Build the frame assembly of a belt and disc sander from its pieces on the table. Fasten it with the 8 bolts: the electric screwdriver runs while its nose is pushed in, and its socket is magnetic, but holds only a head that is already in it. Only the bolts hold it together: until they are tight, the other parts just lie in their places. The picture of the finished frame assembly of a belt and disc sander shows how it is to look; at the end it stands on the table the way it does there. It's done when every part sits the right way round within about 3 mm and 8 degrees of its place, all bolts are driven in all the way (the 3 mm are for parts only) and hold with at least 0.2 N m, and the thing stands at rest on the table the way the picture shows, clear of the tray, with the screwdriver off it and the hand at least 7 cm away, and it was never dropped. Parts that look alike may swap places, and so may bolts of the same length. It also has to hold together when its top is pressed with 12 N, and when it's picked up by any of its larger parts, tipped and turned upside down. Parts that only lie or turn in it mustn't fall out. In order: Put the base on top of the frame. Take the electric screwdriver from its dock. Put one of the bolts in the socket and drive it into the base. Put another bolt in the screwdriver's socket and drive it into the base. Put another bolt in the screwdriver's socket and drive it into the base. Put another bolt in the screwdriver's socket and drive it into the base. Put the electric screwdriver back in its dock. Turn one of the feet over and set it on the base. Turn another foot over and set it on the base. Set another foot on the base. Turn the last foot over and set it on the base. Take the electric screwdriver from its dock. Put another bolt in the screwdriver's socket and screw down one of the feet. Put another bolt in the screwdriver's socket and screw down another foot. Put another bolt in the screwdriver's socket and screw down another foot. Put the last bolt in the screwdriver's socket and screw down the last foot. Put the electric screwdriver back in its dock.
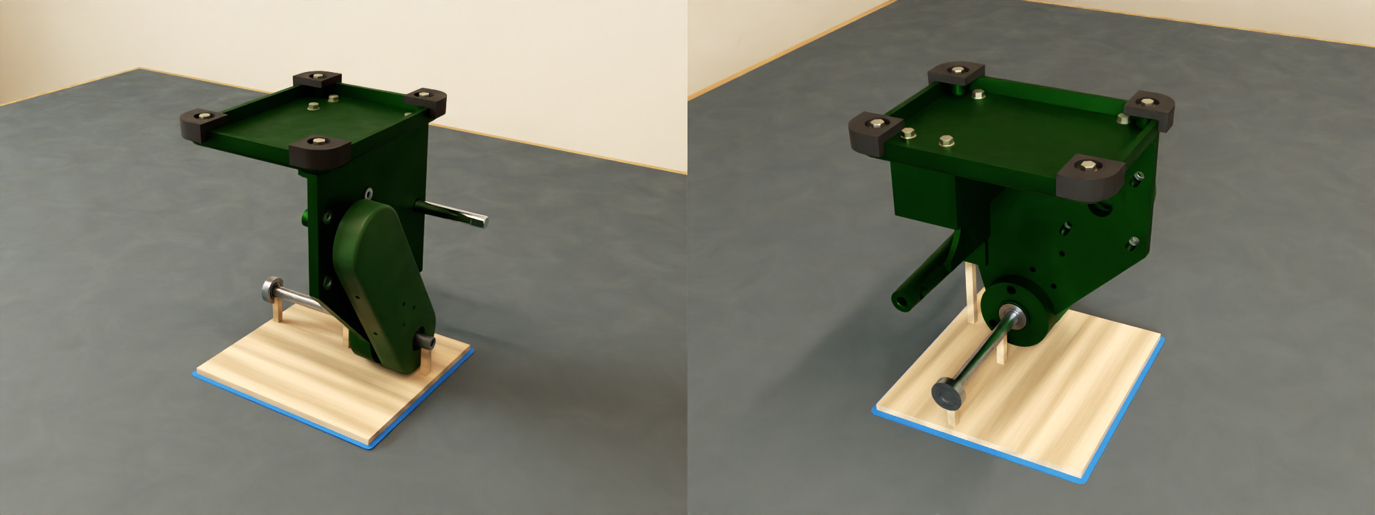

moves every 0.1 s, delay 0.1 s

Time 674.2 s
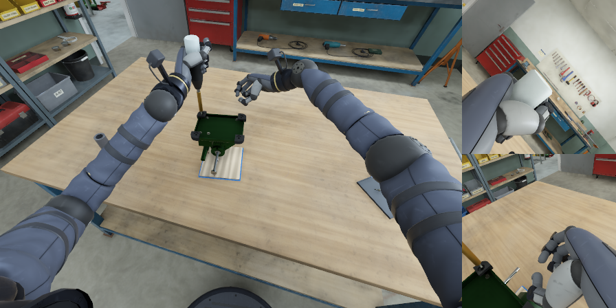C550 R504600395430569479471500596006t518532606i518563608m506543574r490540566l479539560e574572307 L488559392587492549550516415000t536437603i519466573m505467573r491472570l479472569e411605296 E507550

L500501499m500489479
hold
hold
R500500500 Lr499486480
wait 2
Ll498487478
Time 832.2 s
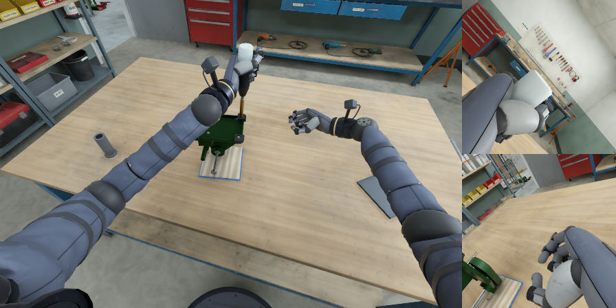C550 R550620385410543495495500600007t518531607i518563608m506543574r490540566l478539560e596598284 L523562385595492530531515406000t536435602i520466573m506467572r491472568l479472568e427604304 E507550

Lt498492495
hold
Lm500488483r498485486
Lt497492494l499488478
hold
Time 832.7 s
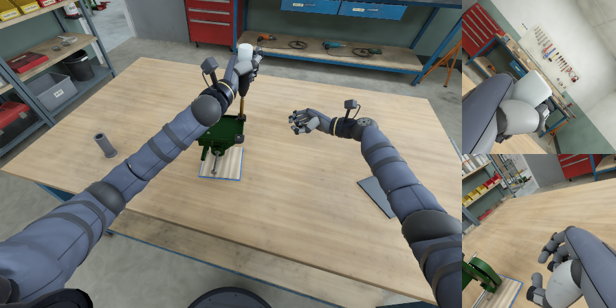C550 R550620385410543495495500600007t518531607i518563608m506543574r490540566l478539560e596598283 L522562385595492530531515406000t537435602i520466573m506467572r491472568l479472568e427604304 E507550

hold
hold
Lt497493496
Lm499488483
Li502490480
hold
Lt497493496
hold
Lm500488483
Lt497493496
hold
hold
hold
hold
hold
Lm500488483
hold
hold
hold
Lm501488483
hold
hold
hold
hold
hold
Lm500488484
Ll499488477
hold
hold
Lt497493496
hold
hold
Lm500488483
hold
hold
hold
hold
hold
Lm499488484
hold
hold
hold
hold
hold
Lm500488483
Li503490480r499484486
hold
hold
hold
hold
Lm500488484
hold
Lr498485486
hold
hold
hold
Li502490480
Lr498485486
hold
Lm501488483
hold
hold
hold
hold
Lm500488484
hold
hold
hold
Lr498485486
hold
hold
Lm500488483
hold
hold
hold
Lm499488484
hold
hold
hold
hold
hold
Lm500488483
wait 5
Lm500488484
L500499500
L500497500
L500495499i503490480
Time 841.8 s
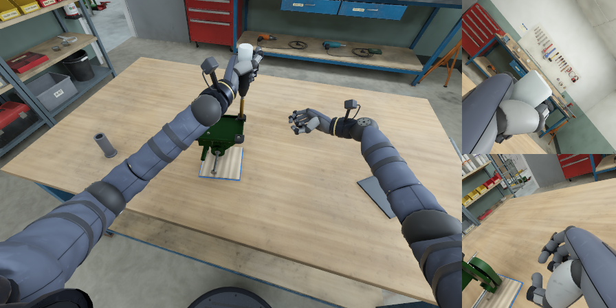C550 R550620385410543495495500600007t518531607i518563608m506543574r490540566l478539560e596598284 L522562385595492530531515406000t537435602i519466573m505467572r491472568l479472567e427604304 E507550

L500489499
L500483499m501488484
L498480500
L492479503498500501500
L475483510494499502500e473472511
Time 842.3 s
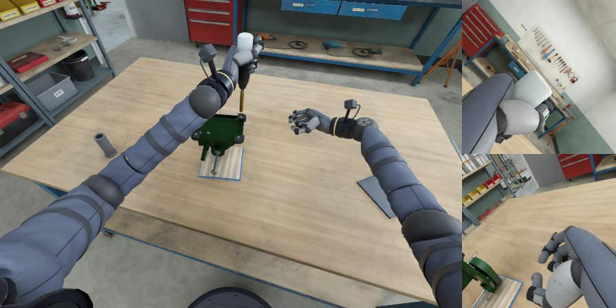C550 R550620385410543495495500600007t518531607i518563608m506543574r490540566l478539560e596598283 L521554386595492530531514406000t537435602i520466573m506467572r491472568l479472567e425599308 E507550

L459489517491497503500
L451492519490497503500e457465503
L450494517490498503500m500488483
L450495515490498503500r498484487
L452497513490497503500e463468493
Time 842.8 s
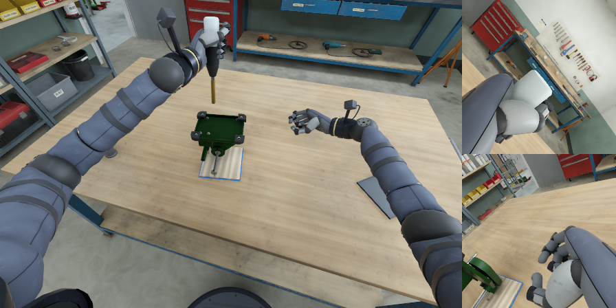C550 R550621385410543495495500600007t518531607i518563608m506543574r490540566l478539560e596598283 L499551395594500535535500406000t537435602i520466573m506467572r491472568l479472567e408586309 E507550

L451498512490497503500
L450500511490497503500i502490480
L449501510490498503500
L450503509491498503500m499488484e474475485
L450504507494497502500
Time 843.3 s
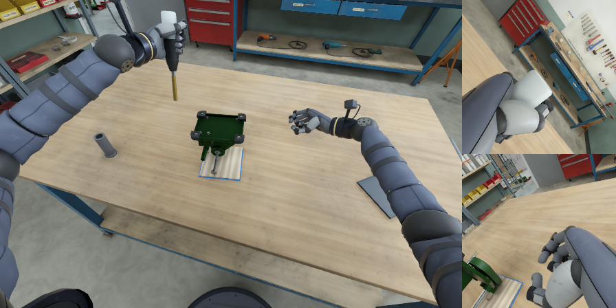C550 R550620385410543495495500600007t518531607i518563608m506543574r490540566l478539560e596598283 L471552402591511539540484410000t537435602i519466573m506467572r491472568l479472567e390570303 E507550

L450505505496497502500r498485486
L450506504498498502500
L449506503501498501500e482492480
Re501496500 L449508501504497501500
L451509500506497500500m500488484
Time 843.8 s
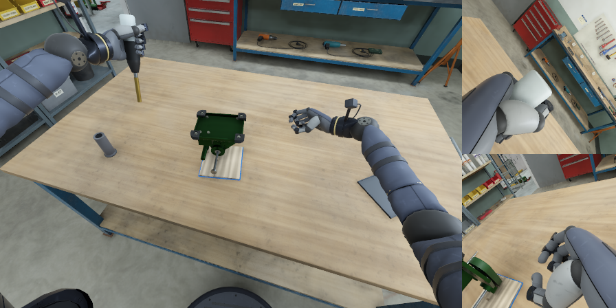C550 R550620385410543495495500600007t518531607i518563608m506543574r490540566l478539560e597598283 L442555405589513543545482413000t537435602i519466573m505467572r491472568l479472567e379563292 E507550

L452512498508498500500
L452514497509498500500
L453514496509497500500
L454515494510497500500
L457518490510498501500
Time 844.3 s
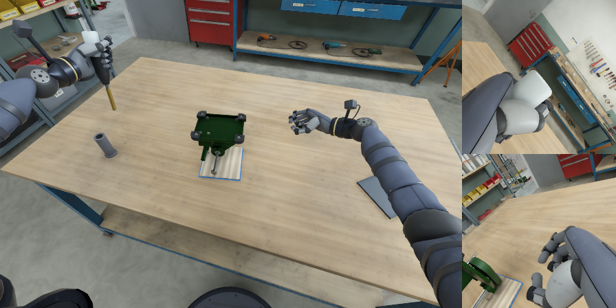C550 R550620385410543495495500600007t518531607i518563608m506543574r490540566l478539560e597598283 L413564404587503550550497413000t537434602i519466573m505467572r491472568l479472567e374574280 E507550

L459520487510498500500
L461521482510497500500
L463524479510497500500
L472526482508498500500t497494497
L483526488506499500500
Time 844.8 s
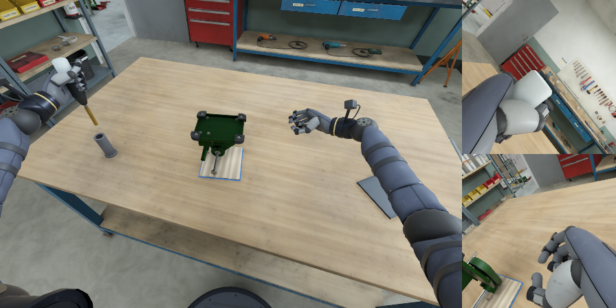C550 R550620385410543495495500600007t518531607i518563608m506543574r490540566l478539560e597598284 L393577395584494554555510417000t537434601i519465572m505467572r491472568l479472567e379593272 E507550

L493520494e511515499
L500513498l499487478
L502505500r498484488
Lm501488484
L501498500
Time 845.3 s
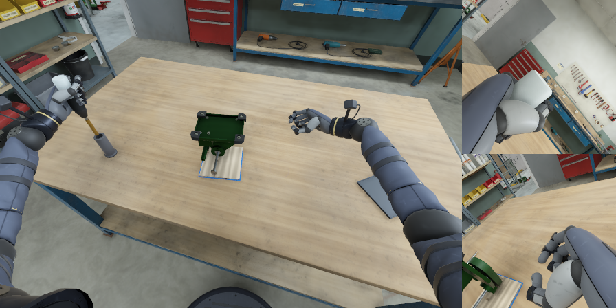C550 R550620385410543495495500600007t518531607i518563608m506543574r490540566l478539560e597598283 L389586393583492555555513418000t537434602i519465572m505467572r491472568l479472567e385601271 E507550

hold
Lm500488484
hold
hold
L501498499500500501500l499487479
hold
L500499499t497494496
hold
Li503490481
Lt497495497
hold
Ll498488479
hold
hold
Lm499488484
Lr498485487
Ll499487479
Li502490481
hold
hold
Lm500488485
Lt497496498
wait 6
Lm501488485
hold
L501505499l499487479
L500515499501500501500
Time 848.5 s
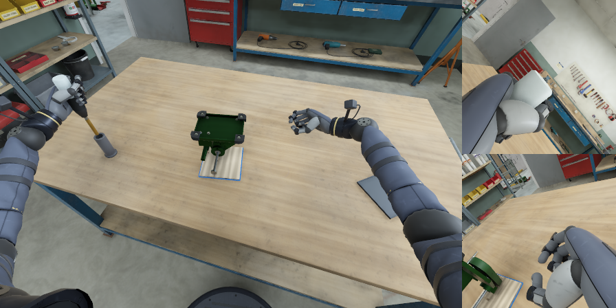C550 R550620385410543495495500600007t518531607i518563608m506543574r490540566l478539560e597598283 L390586393584492554555514417000t537435602i520465572m506467572r491472568l479472567e386602271 E507550

L500524499r498484488
L501528500m500488485
L501530500
L501529499
L501526499e507504505
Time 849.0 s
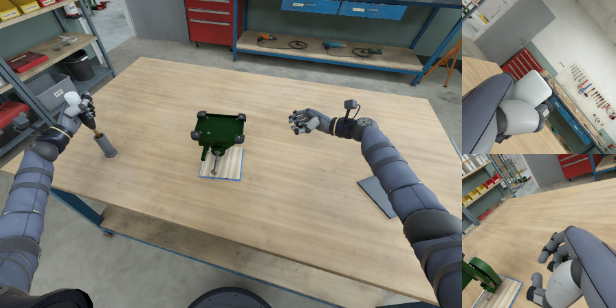C550 R550620385410543495495500600007t518531607i518563608m506543574r490540566l478539560e597598283 L390601393584491554555514418000t537435602i520465572m506467572r491471568l479472567e392607274 E507550

L500522500
L500517500
L501511500
L501506499
L500504499i502490480
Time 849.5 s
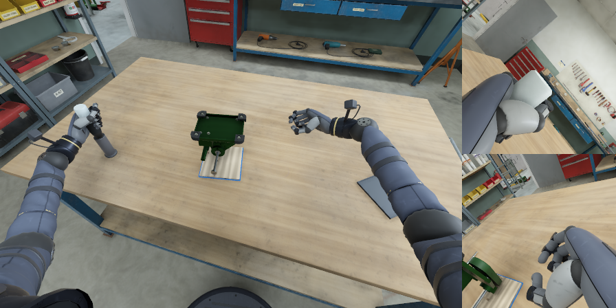C550 R550620385410543495495500600007t518531607i518563608m506543574r490540566l478539560e597598283 L390611393584491554555514418000t537435602i520465572m506467572r491471568l479472567e396609276 E507550

Lm499488485
hold
Lr499485487
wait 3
Lm500488485
hold
Lr498485487
Lt498500500i501494492m500494493r498492492l499491488
Lt499505505i501498502m500494496
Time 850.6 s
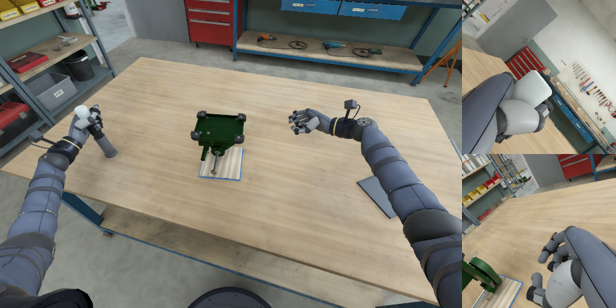C550 R550620385410543495495500600007t518531607i518563608m506543574r490540566l478539560e597598284 L390612393584492554555514418000t537435602i519465572m505467572r492472568l479472567e396609277 E507550

Lt497522517i501494529m500495511r499495503l500495492
Lt490545524i502469550m499472542r498485533l500496512
Lt487560518i503436546m499443550r497452552l496475536
Lt484554506i503439524m499435538r494433547l492441537
Lt486535497i500458501m499452513r496441523l494432521
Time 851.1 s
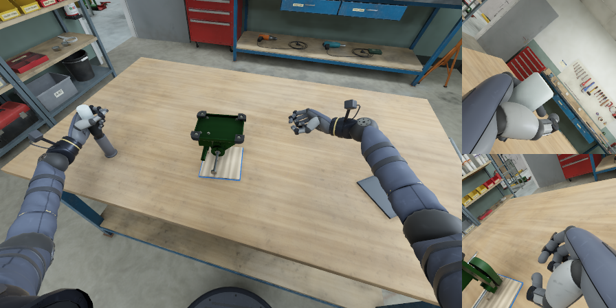C550 R550620385410543495495500600007t518531607i518563608m506543574r490540566l478539560e597598284 L390612393584492554555514418020t529475626i522436623m505444613r490458601l477466583e396609277 E507550

Lt491518496m500477501r501469502l496450499
Lm500492499r502484497l502482494
Ll502493496
hold
hold
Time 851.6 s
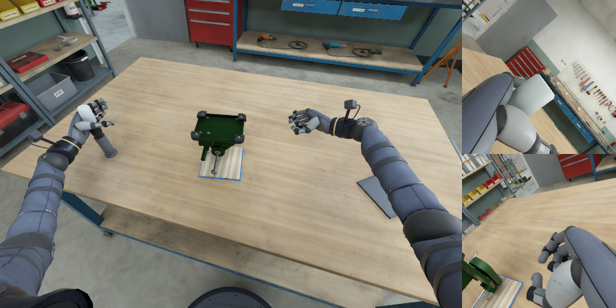C550 R550620385410543495495500600007t518531607i518563608m506543574r490540566l478539560e597598284 L390612393584492554555515417096t515512623i522395624m504394625r487395622l472401605e396609277 E507550

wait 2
L500500500
L498500498
L494501495
L488502492
L482502488
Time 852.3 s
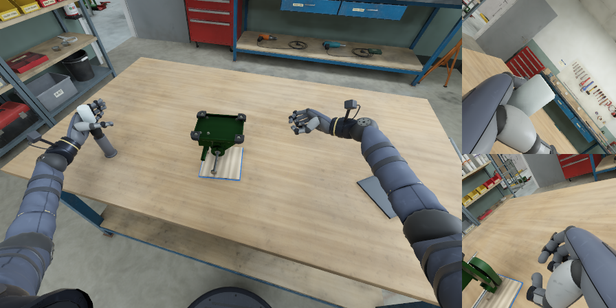C550 R550620385410543495495500600007t518531607i518563608m506543574r490540566l478539560e597598284 L388612392584492554555514417096t515512623i522395624m504394625r487393621l472398603e395609276 E507550

L477502485
L474502483e494497497
L474503482
L476502483
L479501486
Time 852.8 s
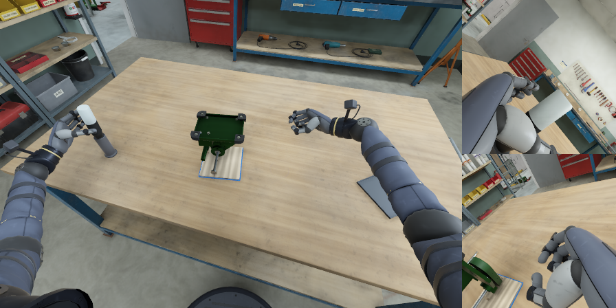C550 R550620385410543495495500600007t518531607i518563608m506543574r490540566l478539560e597598284 L375614383584492554555514417096t515512623i522395624m504394625r487393621l472398603e391607273 E507550

L484502490
L489501493
L494500496
hold
hold
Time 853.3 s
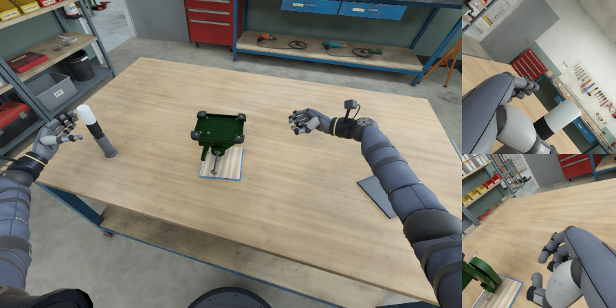C550 R550620385410543495495500600007t518531607i518563608m506543574r490540566l478539560e597598284 L368614379584492554555514417096t515512623i522395624m504394625r487393621l472398603e389605274 E507550

L500500500
hold
hold
L500500500
hold
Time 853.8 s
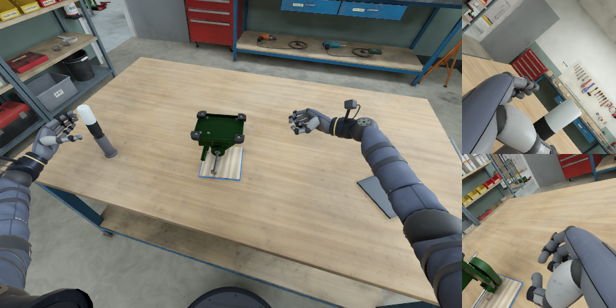C550 R550620385410543495495500600007t518531607i518563608m506543574r490540566l478539560e597598284 L368614379584492554555514417096t515512623i522395624m504394625r487393621l472398603e389605274 E507550

hold
hold
hold
hold
hold
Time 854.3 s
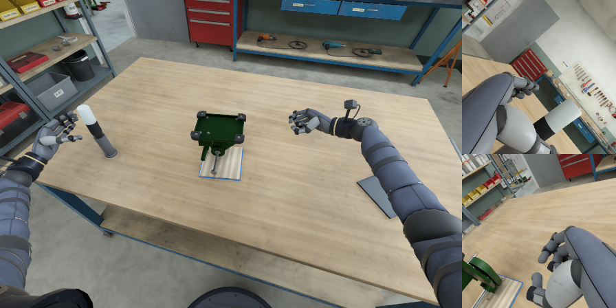C550 R550620385410543495495500600007t518531607i518563608m506543574r490540566l478539560e597598284 L368614379584492554555514417096t515512623i522395624m504394625r487393621l472398603e389604274 E507550

done
